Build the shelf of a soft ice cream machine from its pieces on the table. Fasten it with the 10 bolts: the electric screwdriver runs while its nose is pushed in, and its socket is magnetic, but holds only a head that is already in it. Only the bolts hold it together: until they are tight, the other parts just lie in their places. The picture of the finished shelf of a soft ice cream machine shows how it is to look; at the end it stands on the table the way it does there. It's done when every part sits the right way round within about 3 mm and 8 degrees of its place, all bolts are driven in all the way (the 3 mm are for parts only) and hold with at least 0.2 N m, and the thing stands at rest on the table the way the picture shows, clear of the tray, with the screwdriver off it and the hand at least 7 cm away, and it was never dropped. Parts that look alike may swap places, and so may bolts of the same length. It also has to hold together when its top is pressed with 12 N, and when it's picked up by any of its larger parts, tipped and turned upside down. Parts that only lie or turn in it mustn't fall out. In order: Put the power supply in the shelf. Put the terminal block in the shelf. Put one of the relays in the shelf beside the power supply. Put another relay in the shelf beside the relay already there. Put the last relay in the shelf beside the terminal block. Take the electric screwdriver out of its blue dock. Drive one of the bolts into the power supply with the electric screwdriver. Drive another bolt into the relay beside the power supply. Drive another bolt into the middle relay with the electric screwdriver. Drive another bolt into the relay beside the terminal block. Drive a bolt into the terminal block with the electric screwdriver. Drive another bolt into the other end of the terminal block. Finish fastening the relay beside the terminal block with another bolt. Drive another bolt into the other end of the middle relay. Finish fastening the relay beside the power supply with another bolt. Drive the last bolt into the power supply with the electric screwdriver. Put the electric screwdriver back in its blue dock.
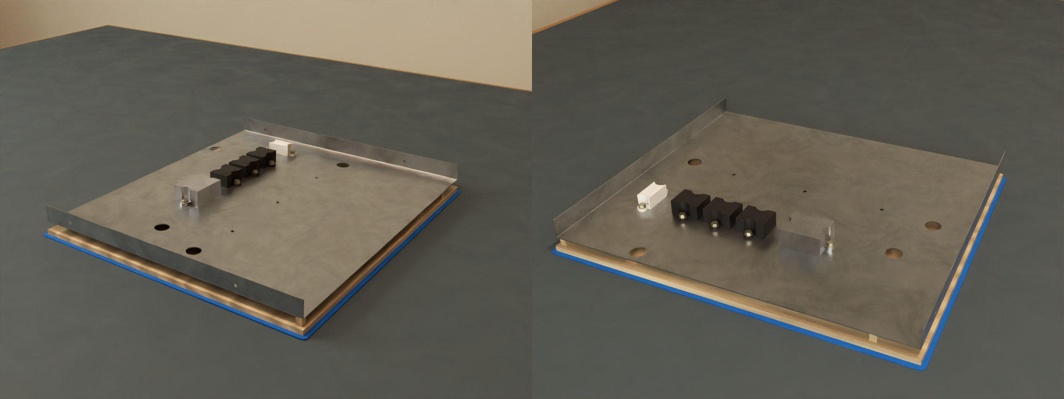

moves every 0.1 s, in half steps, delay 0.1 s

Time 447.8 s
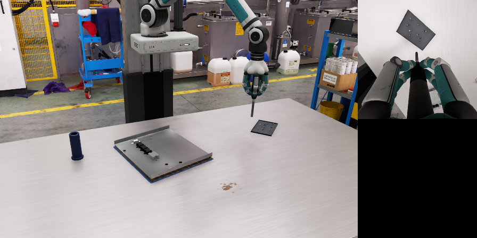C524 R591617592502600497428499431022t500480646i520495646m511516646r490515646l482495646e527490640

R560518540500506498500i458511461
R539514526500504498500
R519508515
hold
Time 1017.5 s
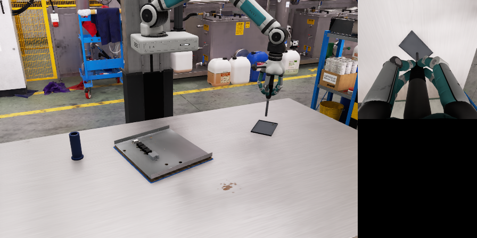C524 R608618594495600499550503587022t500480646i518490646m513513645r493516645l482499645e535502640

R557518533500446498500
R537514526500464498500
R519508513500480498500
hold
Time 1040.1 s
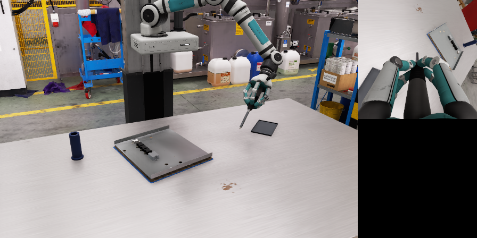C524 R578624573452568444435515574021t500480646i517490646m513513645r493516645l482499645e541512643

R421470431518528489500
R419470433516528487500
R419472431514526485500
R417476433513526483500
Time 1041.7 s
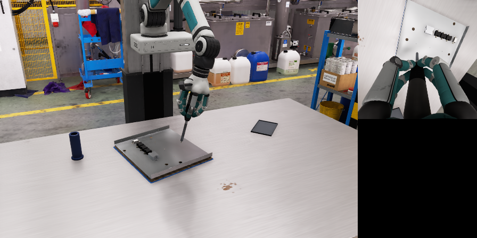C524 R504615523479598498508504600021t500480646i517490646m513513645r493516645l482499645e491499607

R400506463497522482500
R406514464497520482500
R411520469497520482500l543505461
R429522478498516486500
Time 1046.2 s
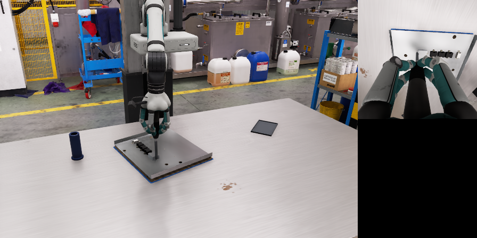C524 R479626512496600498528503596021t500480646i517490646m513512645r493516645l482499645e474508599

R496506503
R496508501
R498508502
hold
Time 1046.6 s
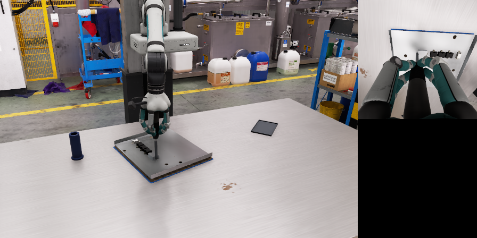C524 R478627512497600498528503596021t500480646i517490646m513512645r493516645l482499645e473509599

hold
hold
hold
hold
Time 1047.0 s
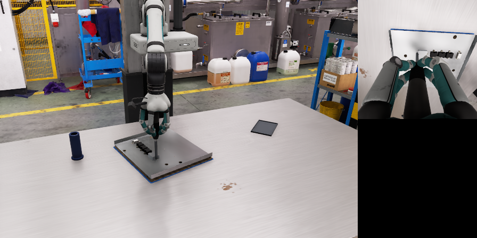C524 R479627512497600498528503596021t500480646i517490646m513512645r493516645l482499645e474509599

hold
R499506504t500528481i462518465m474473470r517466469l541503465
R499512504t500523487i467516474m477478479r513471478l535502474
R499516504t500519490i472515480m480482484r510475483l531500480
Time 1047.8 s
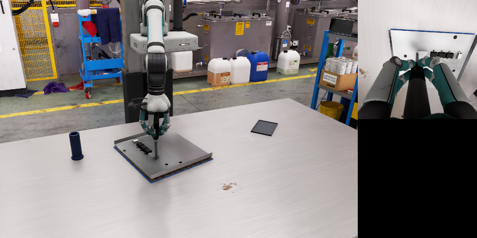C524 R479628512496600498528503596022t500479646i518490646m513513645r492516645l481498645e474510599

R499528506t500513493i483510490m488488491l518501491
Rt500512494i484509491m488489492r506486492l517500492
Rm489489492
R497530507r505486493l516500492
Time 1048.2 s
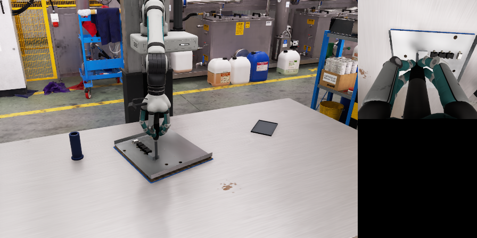C524 R479628512496600497528504596023t500479646i518490646m513513645r492517645l481499645e474510599

Rt500511494i485509491m489490492
hold
Rm489490493r505487493l516500493
Rt500511495i485509492
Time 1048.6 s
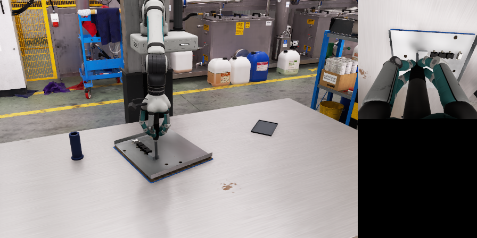C524 R479628512496600497528504596023t500479646i518490646m513514645r492517645l481499645e474510599

R499530508
hold
hold
hold
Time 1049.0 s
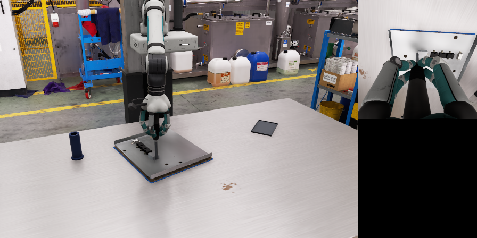C524 R479628512496600497528504596023t500479646i518490646m513514645r492517645l481499645e474510599

hold
hold
hold
R497530507
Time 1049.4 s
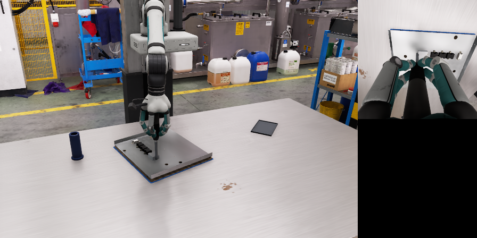C524 R479628512496600497528504596023t500479646i518490646m513514645r492517645l481499645e474510599

hold
R497530509502502500500
hold
hold
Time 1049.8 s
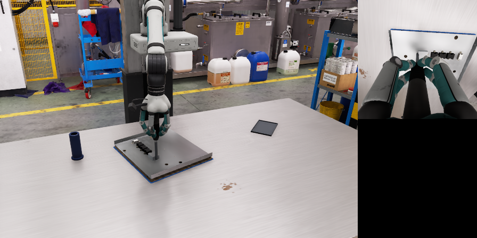C524 R479628512496600497528504596023t500479646i518490646m514513645r493518645l481500645e474510599

hold
hold
hold
Rl515499493
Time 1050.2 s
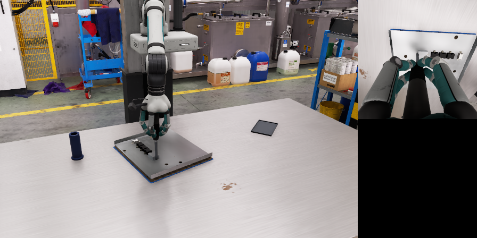C524 R479628512496600497528504596023t500479646i518490646m514513645r493518645l481500645e474510599

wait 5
R497532507t500506497i492505496m493495496r502492497l509499496
Rt500501500i499501500m499499500r500499500l501500500
Rt500499500i501500500m500501500r500501500l499500500
hold
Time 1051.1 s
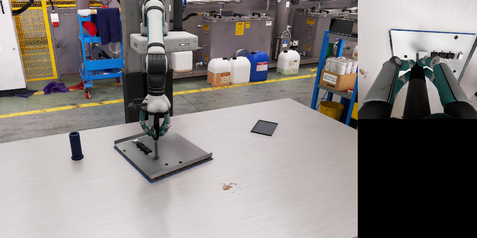C524 R479629512496600497528504596025t500479647i519489647m515514646r493519645l480500645e474510599

Rt500499500i501500500m500501500r499500500l499499500
Rt500499500m500501500r499500500
Rt500496500i503499500m502503500r497502500l497498500
Ri504499500r497503500l496498500
Ri503499500l497499500
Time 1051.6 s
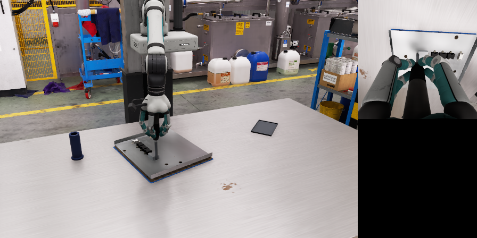C524 R479629512497600497528504596031t500475647i521488647m517516646r491520645l478499645e474510599

Ri502501500m500503501r497501501l498497501
R497530509i502503500m499503501r496500501l499496501
Rr496499501l499495501
R497530509i501502500m499502500
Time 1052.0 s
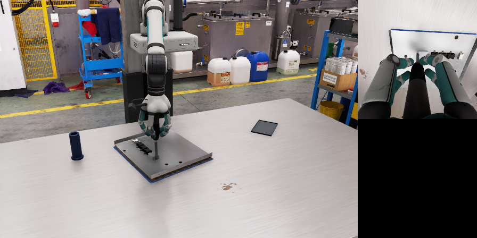C524 R479629512497600497528504596035t500474647i524490647m517519646r487522646l475495646e474510599

Rr498500501
R497532509t500503500i497502500m497498500r500498501l503500500
Rt500507500i494503500m495495500r503495500l507501500
Rt500505500i495502500
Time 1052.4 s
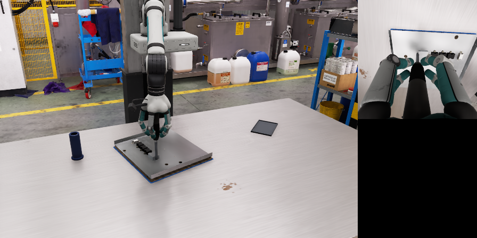C524 R479629512497600497528504596034t500475647i524492647m515520647r485521647l476493647e474510599

Rt500505500i495502500m497496500r503495500l505501500
Rt500500499i500500499m500499500r503496500
Rt500506497i492503496m496494496r504495497l507502496
Rt500519489i474509484m485478484r515480484l525508484
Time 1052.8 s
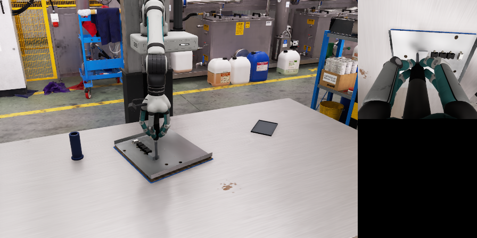C524 R479629512497600497528504596026t500478647i522493647m513517647r488516647l480494647e474510599

Rt500530480i461513468m476467468r523469468l538512468
Rt500534475i457514460m474464461r525465461l542514461
Ri458514461r525466462
Rl541513462
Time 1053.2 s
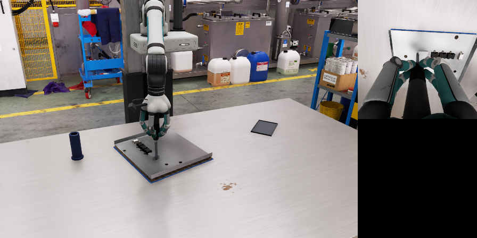C524 R479629512497600496528504596022t500480646i519493646m511516646r489515646l482494646e474510599

Rt500532476
R497528509
R498526511
R498520511
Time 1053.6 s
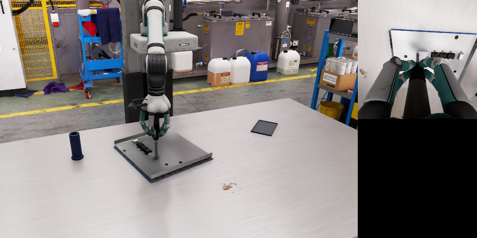C524 R479629512497600496528504596022t500480646i519493646m511516646r489515646l482494646e474510599

R497512509
R499502508
R499488508
R499476508m475465462
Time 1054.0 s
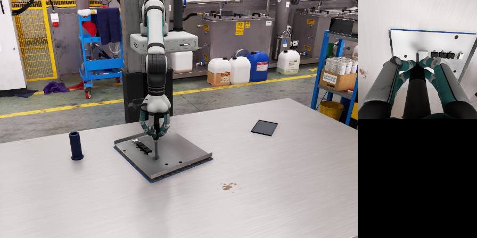C524 R479628512496600497528504596022t500480646i519493646m511516646r489515646l482494646e474508600

R497462505
R496454503
R499464504
R500478502
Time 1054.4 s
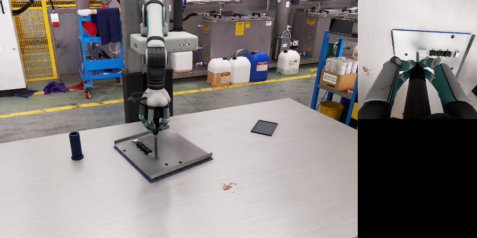C524 R478621513497600497528504596022t500480646i519493646m511516646r489515646l482494646e473504601

hold
R500496502
hold
hold
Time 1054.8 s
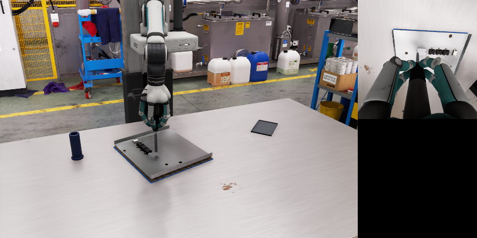C524 R479620513496600498528503596022t500480646i519493646m511516646r489515646l482494646e474503601

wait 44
Rm476464462
hold
hold
hold
hold
hold
hold
hold
hold
hold
hold
hold
hold
hold
hold
hold
hold
hold
hold
Rm475464461
hold
hold
hold
hold
hold
hold
hold
hold
hold
hold
hold
hold
hold
hold
hold
hold
hold
Rr524466463
hold
hold
hold
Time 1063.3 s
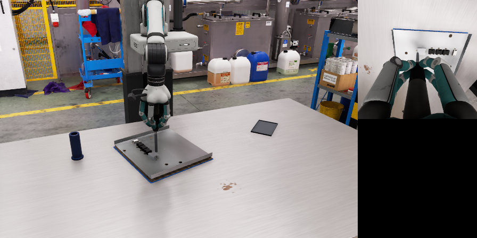C524 R479620513496600498528503596022t500480646i519493646m511516646r489515646l482494646e474503601

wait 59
Rr525467462
hold
hold
hold
hold
hold
hold
hold
hold
hold
hold
hold
Rl541512461
hold
hold
Rr525467463l541512462
hold
hold
hold
hold
hold
hold
hold
hold
hold
hold
hold
hold
hold
hold
hold
hold
hold
hold
hold
hold
hold
hold
hold
hold
hold
hold
hold
hold
hold
hold
Rl541513461
hold
hold
hold
hold
Rr524466463l541513462
hold
hold
hold
hold
hold
hold
hold
hold
hold
hold
hold
hold
hold
hold
hold
hold
hold
hold
hold
hold
hold
hold
hold
hold
hold
hold
hold
hold
hold
hold
hold
hold
hold
hold
hold
hold
hold
hold
Rr525467463
hold
hold
hold
hold
hold
hold
hold
hold
hold
hold
Rt500532477
hold
hold
hold
hold
hold
hold
hold
hold
hold
hold
hold
hold
hold
hold
Rl541512462
hold
hold
hold
hold
Rl541513462
hold
hold
hold
hold
hold
hold
hold
hold
hold
hold
hold
hold
hold
hold
hold
hold
hold
hold
Ri458515461
Rr524466463
hold
hold
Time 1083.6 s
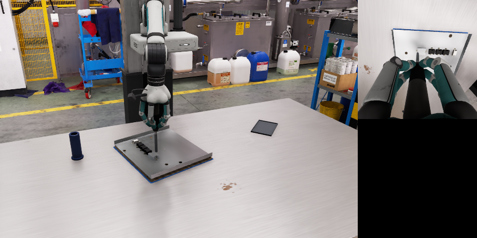C524 R479620513496600498528503596022t500480646i519493646m511516646r489515646l482494646e474503601

hold
hold
hold
hold
hold
hold
hold
Ri458514461
hold
hold
Rr525467463
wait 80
Rr524466463
hold
hold
hold
hold
hold
hold
hold
hold
hold
hold
hold
hold
hold
hold
hold
hold
Rr525467463
hold
hold
hold
hold
hold
hold
hold
hold
hold
hold
hold
hold
hold
hold
hold
hold
hold
hold
hold
hold
hold
hold
hold
hold
hold
hold
hold
hold
R494488501500502500500
R484476503500506500500
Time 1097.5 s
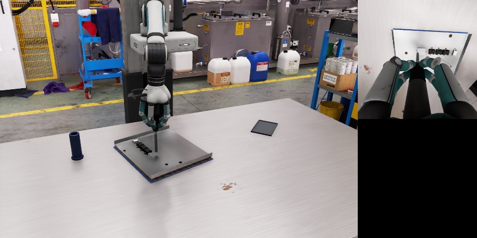C524 R479620513496600498528503596022t500480646i519493646m511516646r489515646l482494646e473503602

R467460506500512500500
R446450507500520500500
R430446508500528500500
R419450510500534500500
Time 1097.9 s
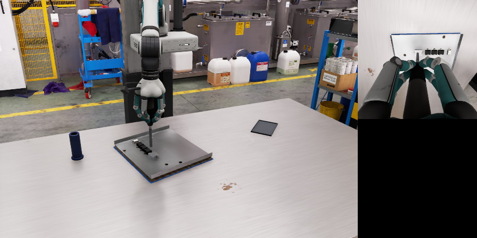C524 R472613514496600498537503593022t500480646i519493646m511516646r489515646l482494646e470499603

R415456515500538500500
R415462515500538500500
R415466513500538500500
R412468509500540502500
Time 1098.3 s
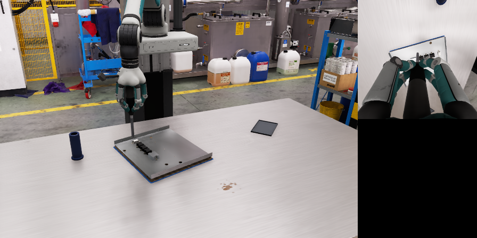C524 R454604516496600499560503580022t500480646i519493646m511516646r489515646l482494646e462493607

R408468510500540502500
R407470512500540502500
R403474513498540500500
R401478513498540500500i458515461
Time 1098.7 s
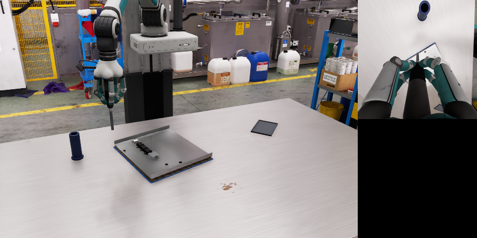C524 R432597518496600500583503556022t500480646i519493646m511516646r489515646l482494646e452491610

R400484518500540500500
R402488519500540502500
R407496516500538502500
R415502513500536500500
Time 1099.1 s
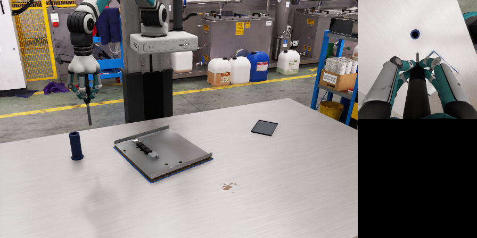C524 R411595522496600501596504529022t500480646i519493646m511516646r489515646l482494646e442494611

R437508509500526500500
R461508507498516502500
R485506505
hold
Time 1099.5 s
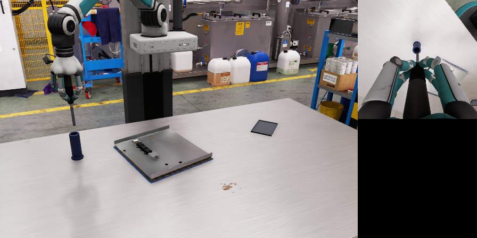C524 R399597523496600502599504513022t500480646i519493646m511516646r489515646l482494646e438497610

R500496502500500500500
hold
hold
R501494504m476464461
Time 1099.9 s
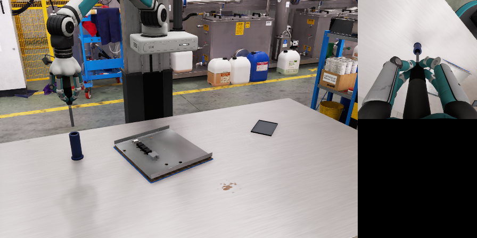C524 R398598523496600502599504512022t500480646i519493646m511516646r489515646l482494646e437497610

hold
hold
Rr524466463
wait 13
R502504502
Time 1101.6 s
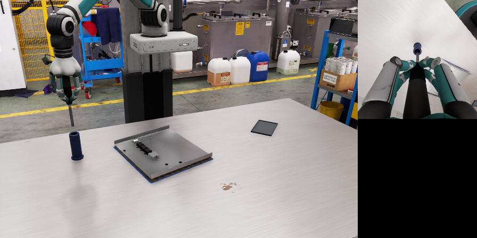C524 R398597523496600502599504512022t500480646i519493646m511516646r489515646l482494646e437497610

R502514502
R500526502
R500536502
R501546504
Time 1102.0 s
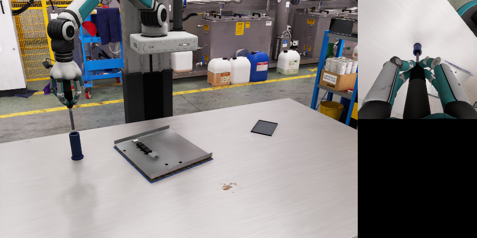C524 R398604523496600502599504512022t500480646i519493646m511516646r489515646l482494646e437500609

R501552506
R501556504
R500556502
R502556500i458514461
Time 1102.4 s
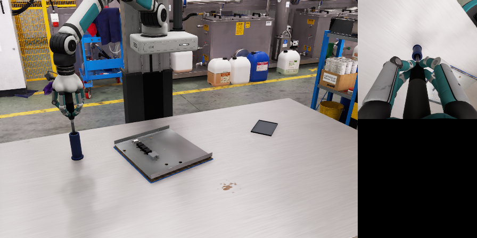C524 R398616523496600502599504512022t500480646i519493646m511516646r489515646l482494646e436506606

R502556500
R502548502
R501534504
R501520504r525467463
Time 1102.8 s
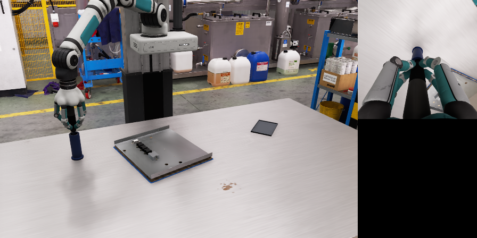C524 R398627523496600502599504512022t500480646i519493646m511516646r489515646l482494646e435513604

R500512502
R500508502
R500504502
R501500504
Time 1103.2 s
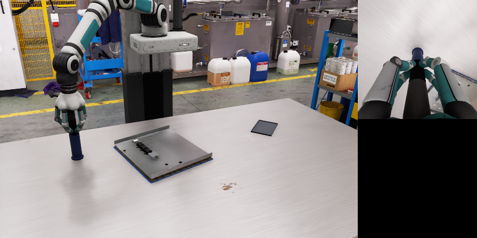C524 R398630523496600502599504512022t500480646i519493646m511516646r489515646l482494646e435515603

hold
R501498504
hold
Ri458515461
Rt500528481i462513468m478467468r522470470l537511469
R500498502t500513494i482506490m489484490r510486490l518506490
Rt500499500i499500500m500499500r501500500l501500500
Ri501500500m500500499r500501500l500500499
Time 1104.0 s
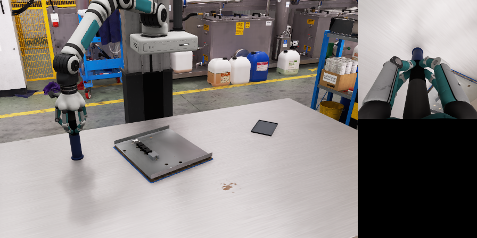C524 R398630523496600502599504512023t500480646i520493647m511516646r489515646l482494646e434515603

Rm500500499l500500499
Rt500500499i500500499m500500499r500500499l500500499
R501498504t500498499i501499499m501500499r500500499l499499499
Rt500494500i505498499m504504499r497504499l494498499
Rt500491500i508497499m507508499r493508499l489496499
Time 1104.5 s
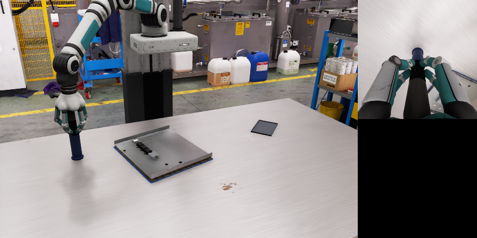C524 R398630523496600502599504512029t500478646i522492647m513519647r487518647l479494646e434515603

Rt500489500i511497500m508510500r491511499l488496500
Rt500490501i510497501m506508501r493510501l490496501
Rr496506501l494498501
hold
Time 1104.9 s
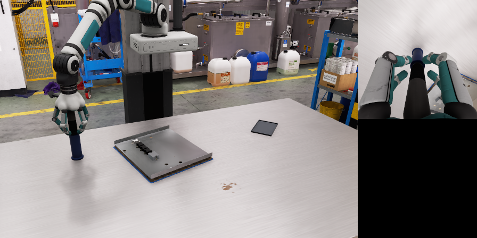C524 R398630523496600502599504512055t500464647i533489646m521528646r479529646l467489646e434515603

Rt500499500
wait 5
R500490502
R500478502i501500500m501501500l499500500
R500462500t500496500i504499500m503504500r498503500l496499500
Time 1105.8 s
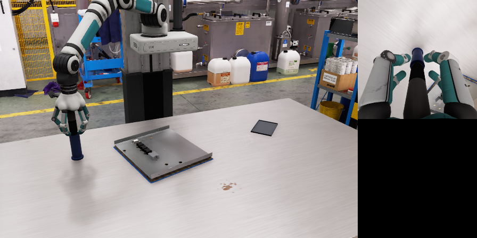C524 R398630523496600502599504512058t500463647i535488647m521529647r478530646l465489646e435515603

R500448502t500493500i507498500m505507500r496506500l493497500
R500434502t500493500i507498500r495506500l493497500
R499420504l495498500
R499412504
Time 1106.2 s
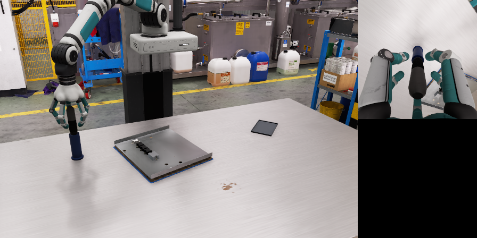C524 R398617523496600502599504512072t500456647i541486647m526535647r474535647l459486647e436506606

R502410502
R504412499
R502416500
R500430502
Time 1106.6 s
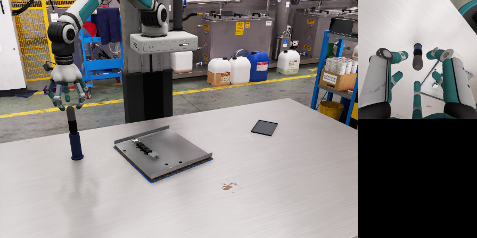C524 R398599523496600501599504512074t500455647i543486647m526536647r473536647l457486647e437497610

R498448502
R498470502
R501488504
hold
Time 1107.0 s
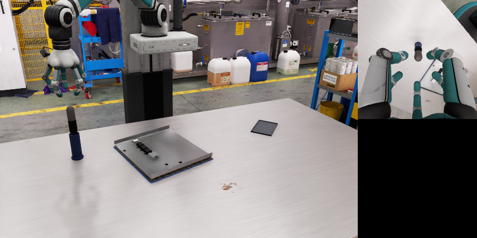C524 R398590522496600502599504512074t500455647i543486647m526536647r473536647l457486647e438495611

hold
hold
hold
hold
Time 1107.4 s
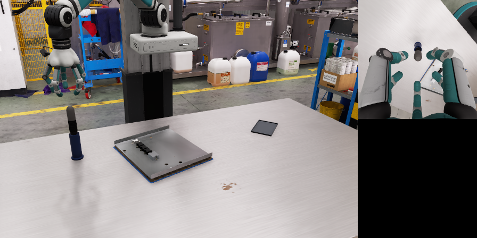C524 R398590523496600502599504512074t500455647i543486647m526536647r473536647l457486647e438495611

hold
hold
hold
hold
